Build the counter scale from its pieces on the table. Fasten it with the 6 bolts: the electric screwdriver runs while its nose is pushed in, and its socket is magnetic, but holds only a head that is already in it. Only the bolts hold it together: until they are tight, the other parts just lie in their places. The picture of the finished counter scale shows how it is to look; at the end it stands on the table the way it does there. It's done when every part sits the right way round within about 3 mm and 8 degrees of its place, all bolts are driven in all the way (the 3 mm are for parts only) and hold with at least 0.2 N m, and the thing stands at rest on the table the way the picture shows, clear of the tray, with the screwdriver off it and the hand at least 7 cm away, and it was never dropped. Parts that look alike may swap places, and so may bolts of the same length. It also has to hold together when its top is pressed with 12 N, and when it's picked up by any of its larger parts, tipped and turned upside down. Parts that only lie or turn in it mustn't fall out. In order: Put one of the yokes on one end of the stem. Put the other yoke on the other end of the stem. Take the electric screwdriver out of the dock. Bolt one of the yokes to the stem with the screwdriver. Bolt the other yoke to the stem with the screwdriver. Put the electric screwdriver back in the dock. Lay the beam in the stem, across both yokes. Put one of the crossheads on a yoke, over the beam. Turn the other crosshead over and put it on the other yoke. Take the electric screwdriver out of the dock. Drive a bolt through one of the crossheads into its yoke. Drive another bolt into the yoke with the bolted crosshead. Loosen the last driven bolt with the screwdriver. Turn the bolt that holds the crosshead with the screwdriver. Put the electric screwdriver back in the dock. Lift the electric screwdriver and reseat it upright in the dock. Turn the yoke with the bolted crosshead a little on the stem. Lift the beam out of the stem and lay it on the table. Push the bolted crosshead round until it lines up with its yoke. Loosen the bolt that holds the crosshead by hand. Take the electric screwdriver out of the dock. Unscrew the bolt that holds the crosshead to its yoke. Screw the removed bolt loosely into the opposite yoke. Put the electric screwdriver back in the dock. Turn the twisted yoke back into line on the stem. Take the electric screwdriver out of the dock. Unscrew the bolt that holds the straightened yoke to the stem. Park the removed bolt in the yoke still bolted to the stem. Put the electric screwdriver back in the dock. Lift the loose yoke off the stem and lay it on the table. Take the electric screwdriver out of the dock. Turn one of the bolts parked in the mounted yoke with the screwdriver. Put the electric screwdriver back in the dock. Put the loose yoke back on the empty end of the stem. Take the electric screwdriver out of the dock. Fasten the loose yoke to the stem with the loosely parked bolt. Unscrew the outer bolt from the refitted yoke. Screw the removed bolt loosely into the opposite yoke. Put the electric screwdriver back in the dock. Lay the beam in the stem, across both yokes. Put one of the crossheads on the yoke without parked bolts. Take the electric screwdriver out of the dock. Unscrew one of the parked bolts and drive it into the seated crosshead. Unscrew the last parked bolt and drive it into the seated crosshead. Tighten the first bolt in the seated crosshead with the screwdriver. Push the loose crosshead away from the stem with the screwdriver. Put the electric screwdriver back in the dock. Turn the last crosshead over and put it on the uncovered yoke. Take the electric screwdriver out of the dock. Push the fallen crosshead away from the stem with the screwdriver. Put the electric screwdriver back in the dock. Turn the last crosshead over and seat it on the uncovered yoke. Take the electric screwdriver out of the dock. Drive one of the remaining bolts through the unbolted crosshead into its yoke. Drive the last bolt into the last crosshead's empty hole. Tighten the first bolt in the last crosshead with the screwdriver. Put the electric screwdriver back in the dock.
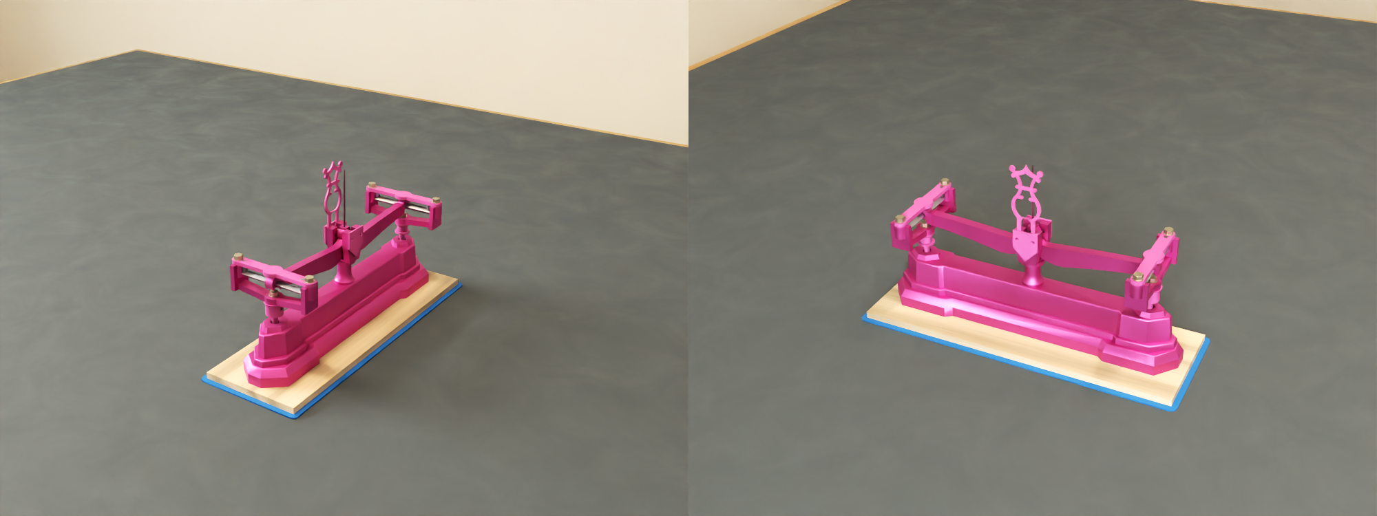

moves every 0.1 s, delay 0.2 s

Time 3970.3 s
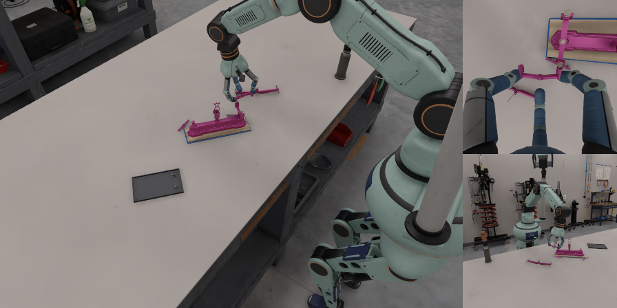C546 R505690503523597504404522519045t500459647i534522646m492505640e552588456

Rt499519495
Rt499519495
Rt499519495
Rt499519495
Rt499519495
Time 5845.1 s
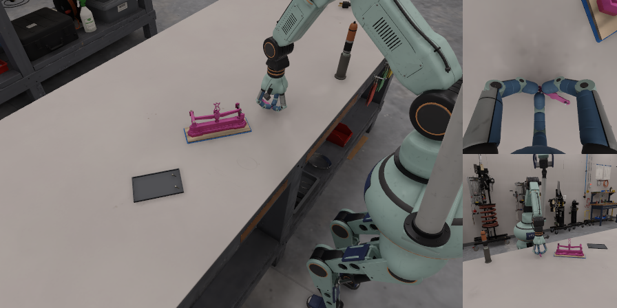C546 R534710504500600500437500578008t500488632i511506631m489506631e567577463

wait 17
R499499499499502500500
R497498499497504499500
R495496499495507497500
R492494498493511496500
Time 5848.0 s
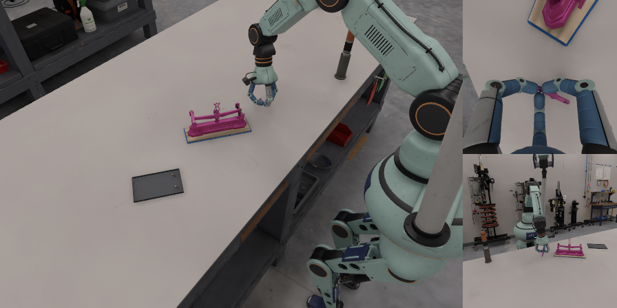C546 R526703500507594465481535592008t500489631i511506631m489505631e564589470

R491496503488516500500
R492496503488515500500
R493496504488516501500
R493496504488516502500
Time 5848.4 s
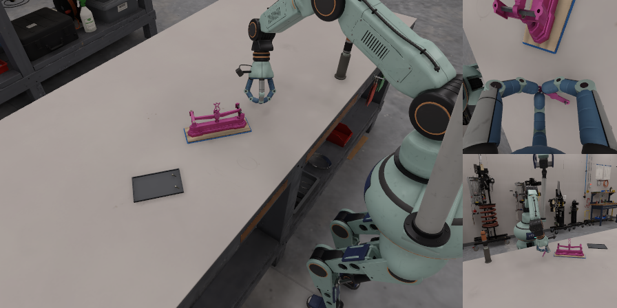C546 R522701501498586449503551586008t500489631i511506631m489505631e565598475

R494496505488516503500
R494496505488516503500
R495497505489516504500
R496498505489516505500
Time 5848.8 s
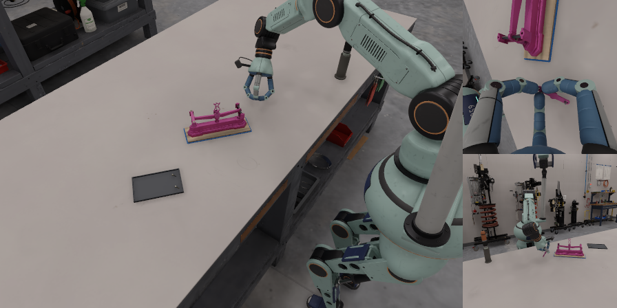C546 R518699502483576438519564574008t500489631i511506631m489505631e567603479

R497498506489515505500
R496498506489516506500
R497498506489516507500
R499498506489515508500
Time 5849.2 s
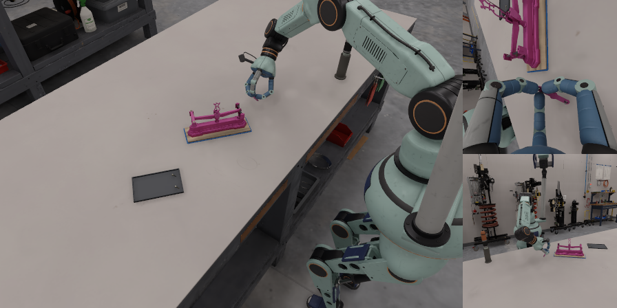C546 R516698504463564432530577556008t500489631i511506631m489505631e572607483

R501498506489514509500
R503499507489513510500m503500498
R504500507488511511500
R505501507488509512500
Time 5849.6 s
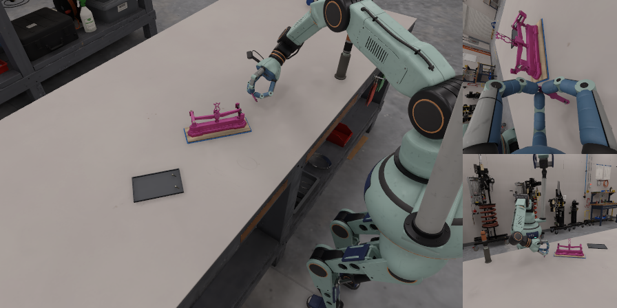C546 R515696507441546434531589535008t500489631i511506631m489505631e577610487

R505502506488506512500
R506502506488503513500
R505502505490501511500
R505502503493500508500
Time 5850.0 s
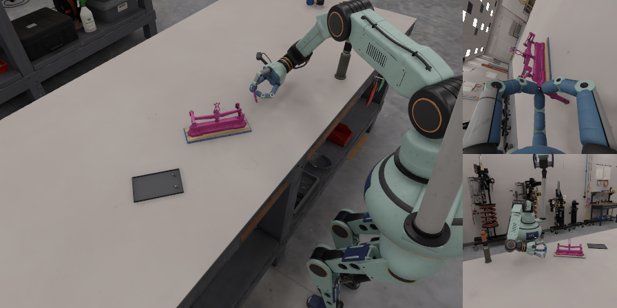C546 R517696511427519435515598513008t500489631i511506631m489506631e583623492

R503501501496500505500
hold
hold
hold
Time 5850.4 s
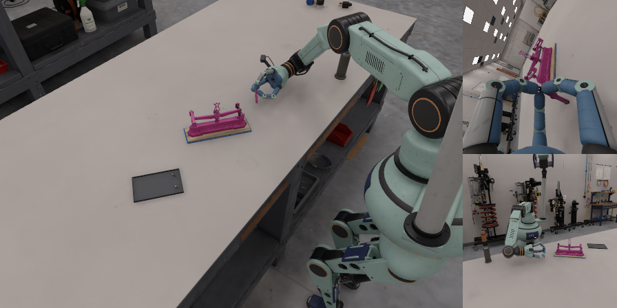C546 R518696511426509434507600506008t500489631i511506631m489506631e584630493

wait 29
Rm504500499
hold
Ri496499497
Ri497499498m503499498
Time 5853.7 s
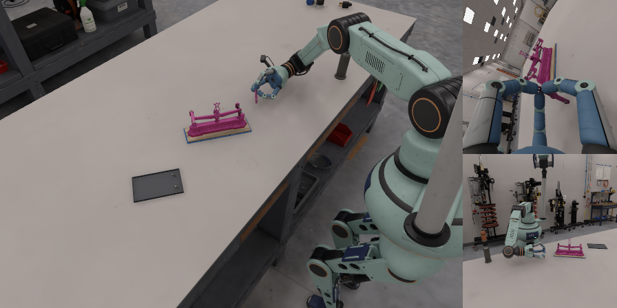C546 R518696511426509434507600506008t500489631i511506631m489506631e584631493

hold
hold
hold
hold
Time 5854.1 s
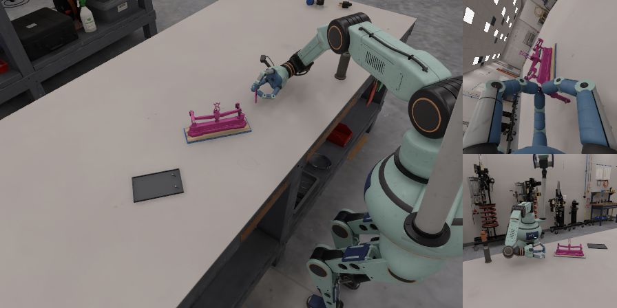C546 R518696511426509434507600506008t500489631i511506631m489506632e584631493

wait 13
R500501500
R500502500
R500503500
R500503500
R500503500t500501499
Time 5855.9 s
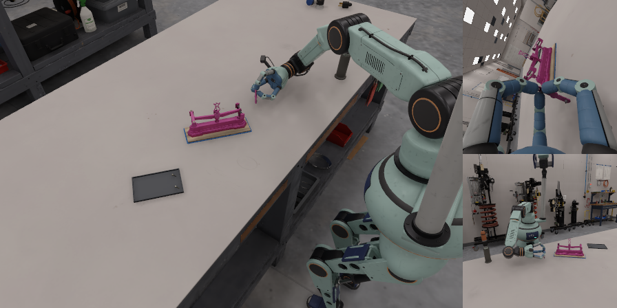C546 R518697511426509434507600506008t500489631i511506631m489506632e584631493

hold
R500501500
hold
hold
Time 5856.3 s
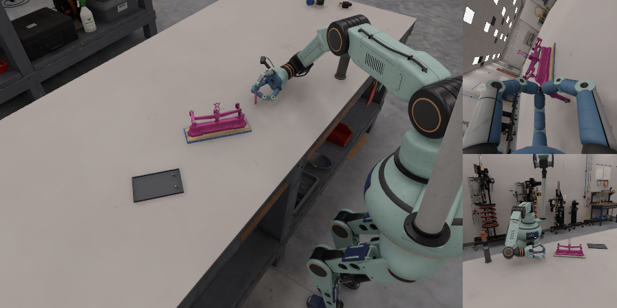C546 R518698511426509434507600506008t500489631i511506631m489506632e584632493

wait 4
R500501500
hold
R500501500
hold
hold
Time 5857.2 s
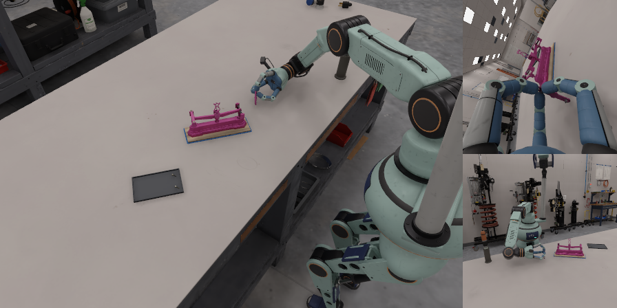C546 R518698511426509434507600506008t500489631i511506631m489506632e584633493

hold
hold
hold
hold
hold
hold
hold
hold
R500501500
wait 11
R500501500
hold
hold
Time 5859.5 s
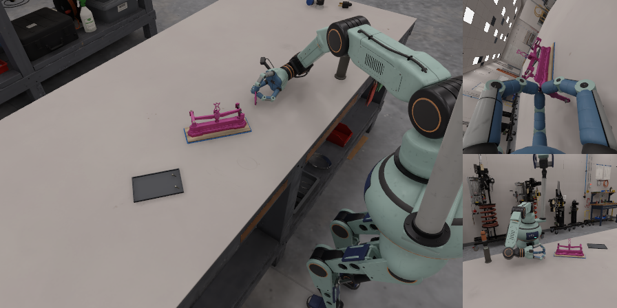C546 R518698511426509434507600506008t500489631i511506631m489506632e584633493

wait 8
R501500500
hold
R502501501
R503501502
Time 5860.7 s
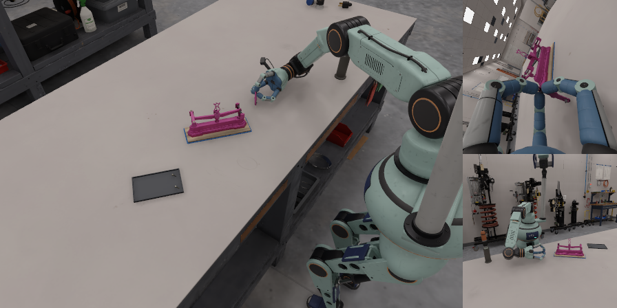C546 R518698511426509434507600506008t500489631i511506631m489506632e584633493

R504500503
R505501504
R505501504t500501500
R504502504
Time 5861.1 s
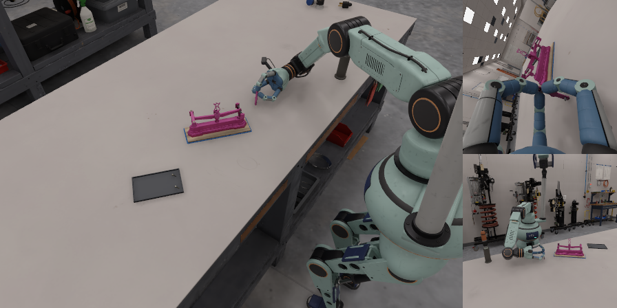C546 R520699512426509434507600506008t500489631i511505631m489506632e586634493

R504502504t500502499i498499499
R505502505t500503499
R506503505500500499500i499499500
R506504505501500498500m502499499
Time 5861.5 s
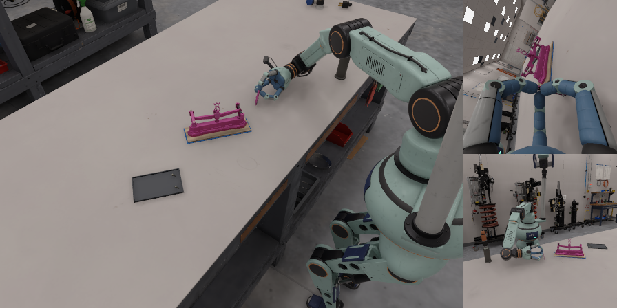C546 R521699514426509434507600506005t500488632i508505630m491505630e587635494

R505504504t500503498
R503504503501500499500
R502504502501500499500
R500500500500500500500t500503499
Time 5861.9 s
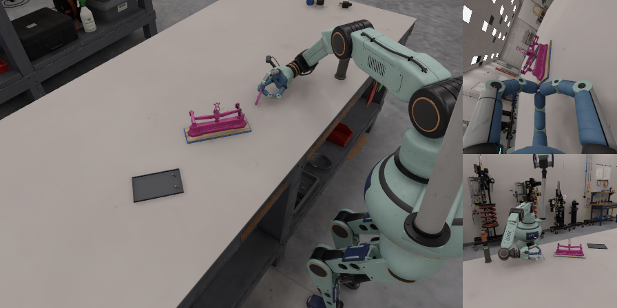C546 R525700516426511434508599507004t500488632i508504630m492504630e589637494

hold
Ri499500500m501499500
Rt500502499
hold
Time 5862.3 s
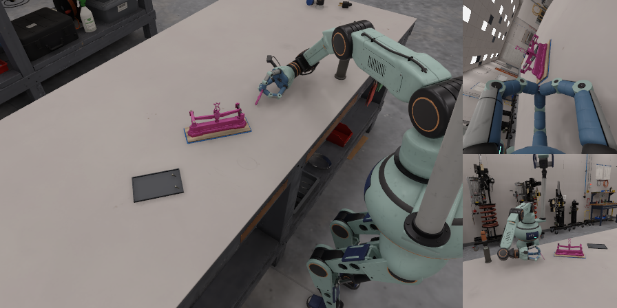C546 R525700517426511434509599507003t500489631i508504630m493504630e589637494

Rt500503499
hold
hold
hold
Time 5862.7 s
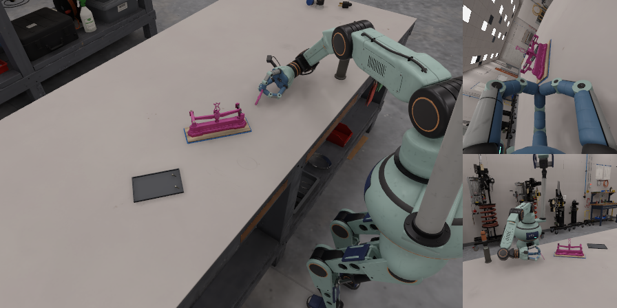C546 R525700517426511434509599507002t500490631i507504630m493504630e589637494

R498502500
R498504500501500499500
R499505499
Rt500503499i498500500
R499500500
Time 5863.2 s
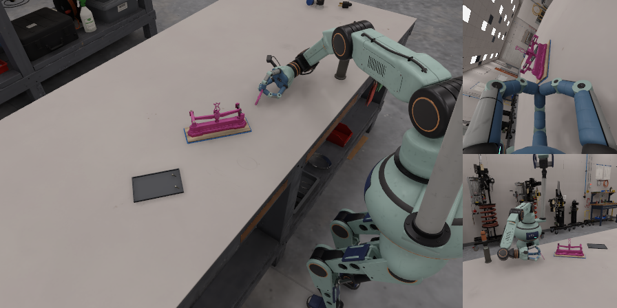C546 R525700517426512434509599508003t500489632i507504630m493504630e589637494

Rm502499499
hold
Ri498500499
hold
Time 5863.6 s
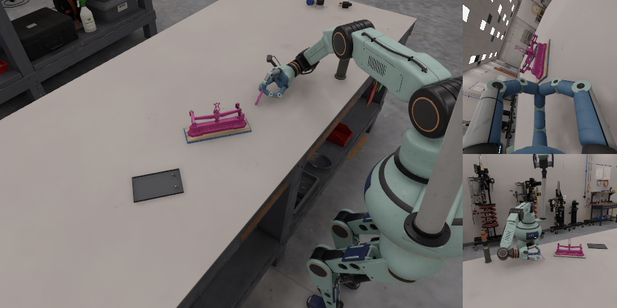C546 R525700517426512434509599508002t500490631i507504630m493504631e589637494

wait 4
R499502499
R498504499
hold
hold
R498503498t500504499
hold
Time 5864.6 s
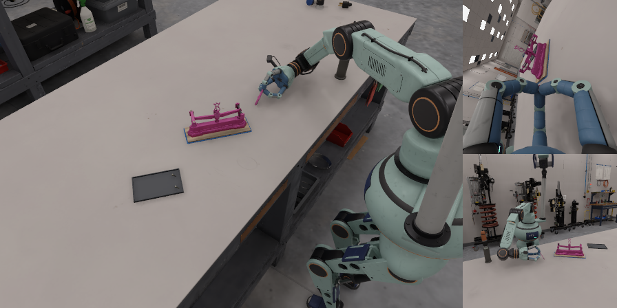C546 R525700517426512434509599508002t500489632i507504630m493504631e589637494

hold
hold
hold
hold
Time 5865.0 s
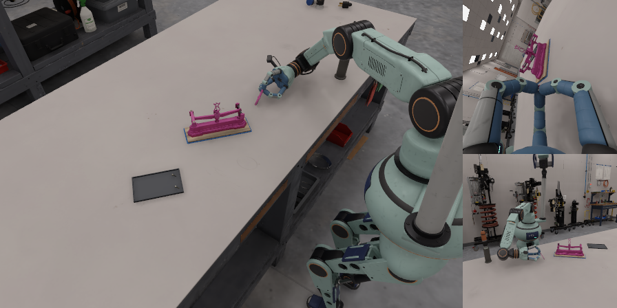C546 R525700517426512434509599508002t500489632i507504630m493504631e589637494

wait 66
R498502499
hold
Rt500504498
hold
hold
hold
hold
hold
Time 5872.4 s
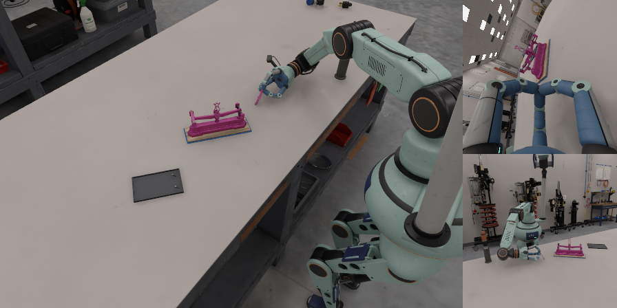C546 R525700517426512434509599508002t500489632i507504630m493504631e589637494

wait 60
Rt500501501i502502502m499501502
hold
Rt500500501i503502502m498502502
Rt500501499
Rt500502498
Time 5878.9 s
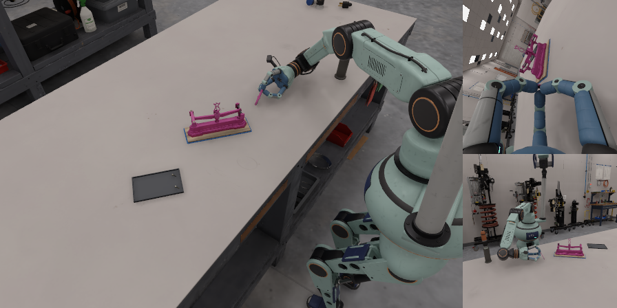C546 R525700517426512434509599508005t500487634i508505632m492505632e589637494

Rt500503498
R499501500t500504498m499500500
hold
Rt500504498
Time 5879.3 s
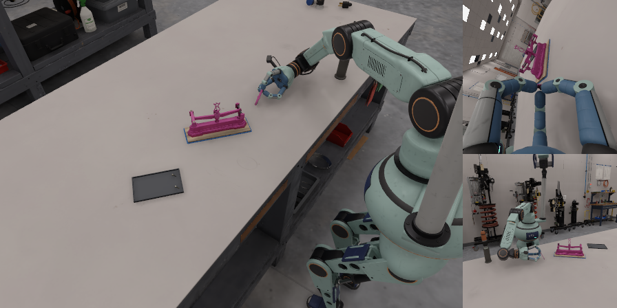C546 R525700517426512434509599508008t500487633i510506633m490506633e589637494

hold
hold
Rt500504498
hold
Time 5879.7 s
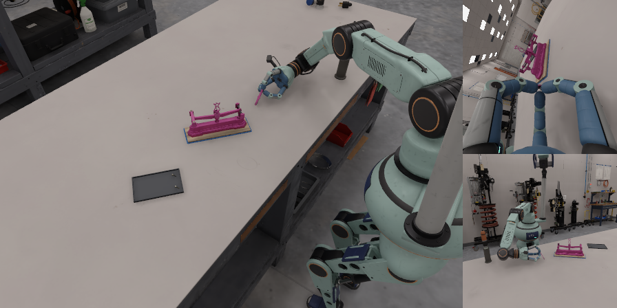C546 R525700517426512434509599508007t500488633i510506633m490506633e589637494

hold
hold
hold
hold
Rt500503499
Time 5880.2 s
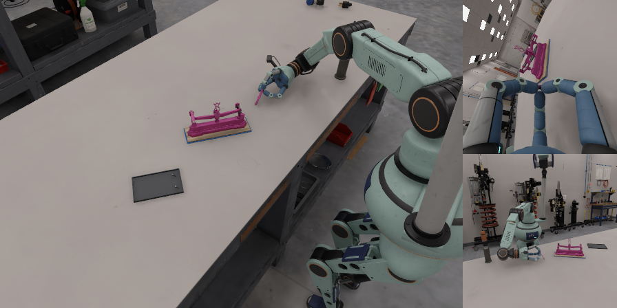C546 R525700517426512434509599508007t500488632i510506633m490506633e589637494

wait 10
Rt500503500
hold
Rt500504499
hold
hold
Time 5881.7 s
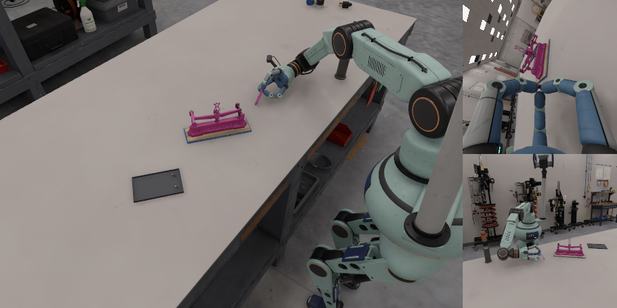C546 R525700517426512434509599508007t500488634i510506633m490506633e589637494

Rt500504498
hold
hold
Rt500504498
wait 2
Rt500504498
Rt500504497
hold
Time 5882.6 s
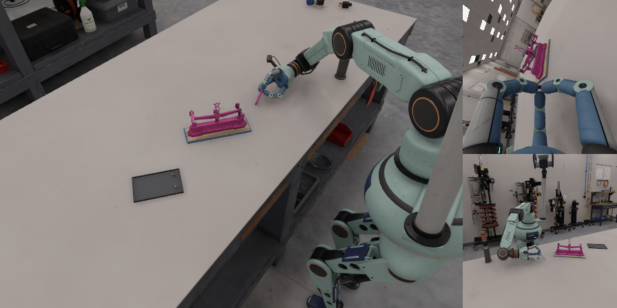C546 R525700517426512434509599508007t500489633i510506633m490506633e589637494

hold
hold
Rt500502499
Rt500502500
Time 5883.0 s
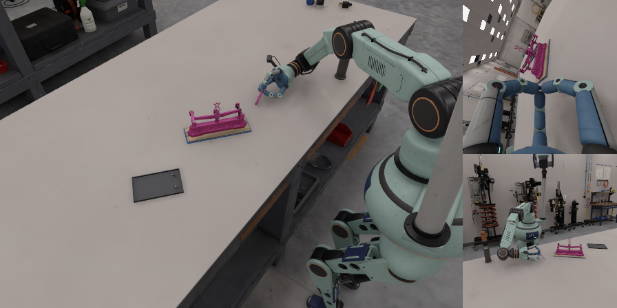C546 R525700517426512434509599508006t500490631i510506633m490506633e589637494

hold
Rt500502500
hold
hold
hold
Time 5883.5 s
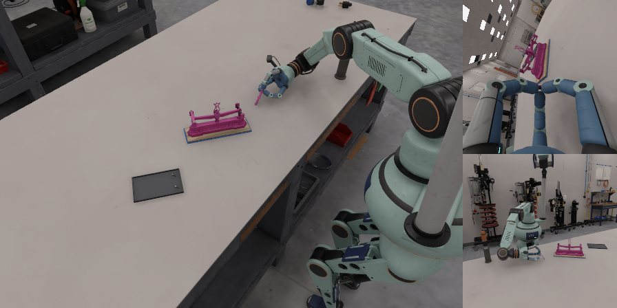C546 R525700517426512434509599508007t500489632i510506633m490506633e589637494

hold
hold
hold
Rt500502500
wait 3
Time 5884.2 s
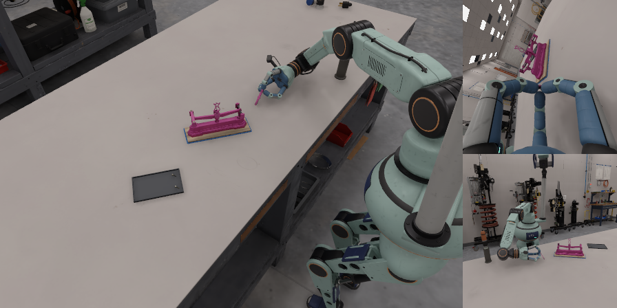C546 R525700517426512434509599508007t500488633i510506633m490506633e589637494

Rt500503498
hold
hold
hold
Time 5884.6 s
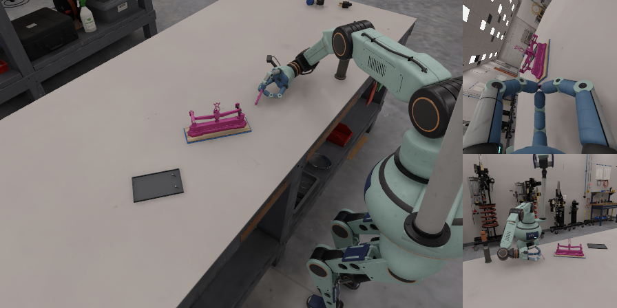C546 R525700517426512434509599508007t500488633i510506633m490506633e589637494

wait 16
Rt500503498
hold
hold
Rt500503499
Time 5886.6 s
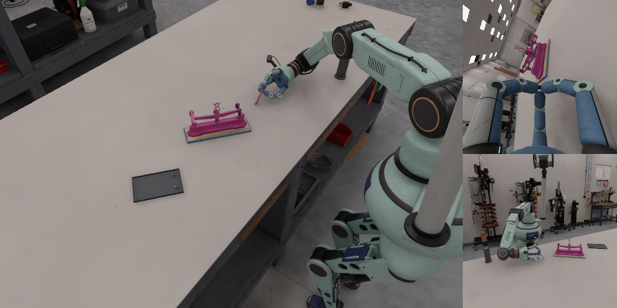C546 R525700517426512434509599508007t500489632i510506633m490506633e589637494

hold
hold
Rt500503500
hold
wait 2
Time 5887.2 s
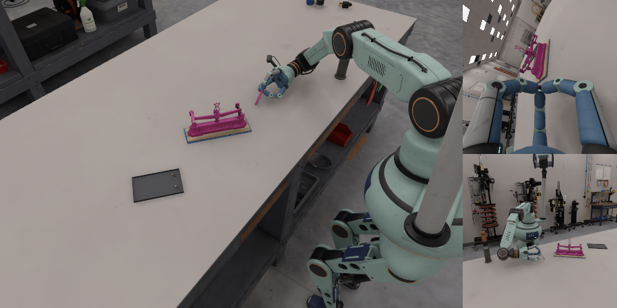C546 R525700517426512434509599508007t500488633i510506633m490506633e589637494

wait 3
Rt500504498
R499501499
hold
Rt500503498
R499501500
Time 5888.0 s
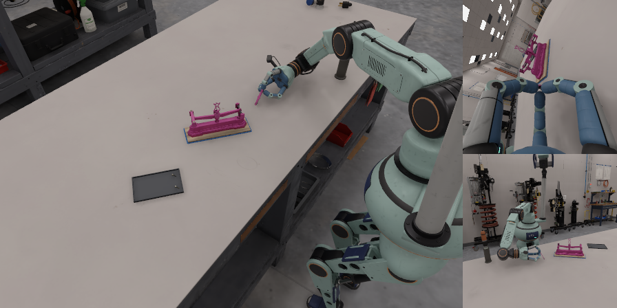C546 R525700517426512434509599508007t500489633i510506633m490506633e589637494

hold
Rt500502499
hold
Rt500501499
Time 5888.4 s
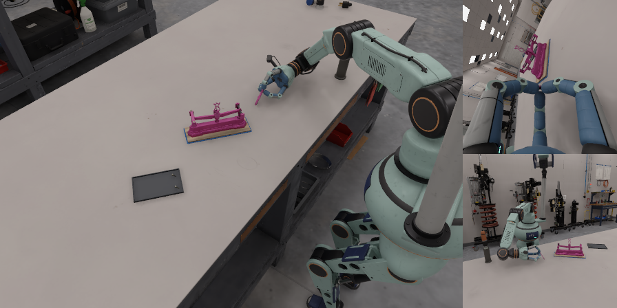C546 R525700517426512434509599508006t500490632i510506633m490506633e589637494

hold
Rt500501500
hold
Rt500500501
R499500499
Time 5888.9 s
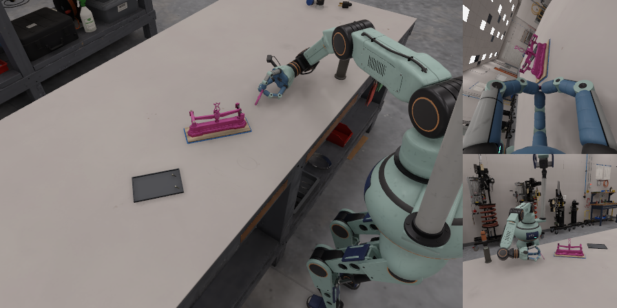C546 R525700517426512434509599508006t500489632i510506633m490506633e589637494

hold
R499500500
hold
hold
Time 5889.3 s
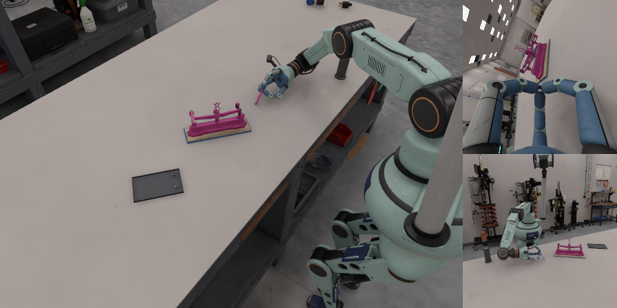C546 R525700517426512434509599508007t500489633i510506633m490506633e589636494

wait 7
R499499500
Rt500500499
hold
Rt500499500
hold
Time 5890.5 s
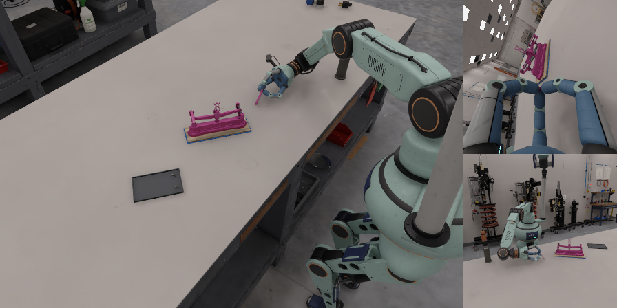C546 R525700517426512434509599508007t500489632i510506633m490506633e589636494

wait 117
R501500500
R501501500
R502502501
R503503502501500499500
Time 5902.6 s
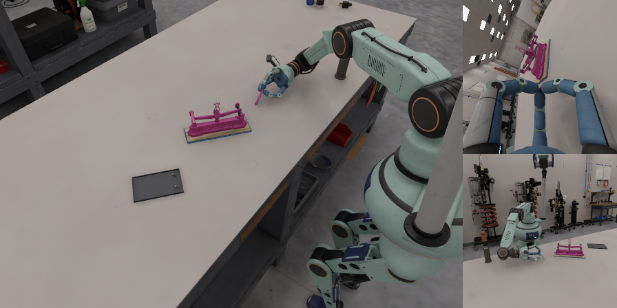C546 R525700517426512434509599508007t500488632i510506633m490506633e589636494

R503504502502500498500
R502504502503500497500
R502503502503500496500
R503503503503500496500
